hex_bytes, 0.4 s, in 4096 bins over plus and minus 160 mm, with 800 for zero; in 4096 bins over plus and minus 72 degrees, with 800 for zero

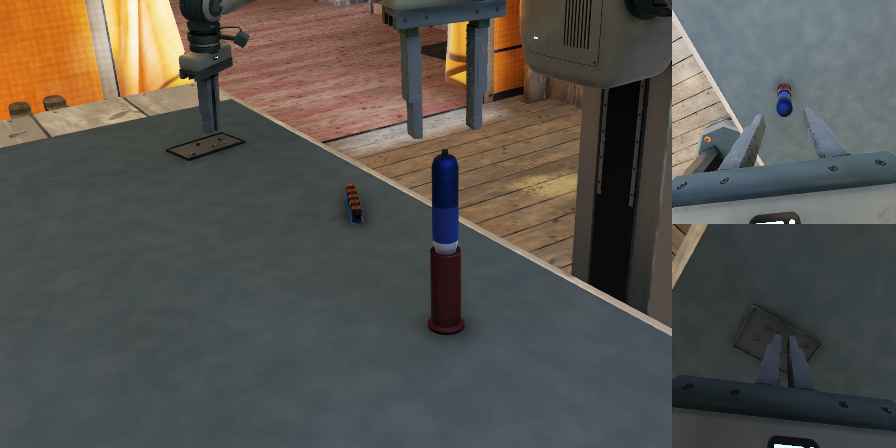R -303 517 1648, -6 100 3, -43 0 -90, 10. L 109 295 897, 0 100 0, -97 0 -26, 62. Base. Camera 573, -3 42 91, 100 6 0

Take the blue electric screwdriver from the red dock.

7A17C78A77F67F77CAEB3800800800800800800834800800800
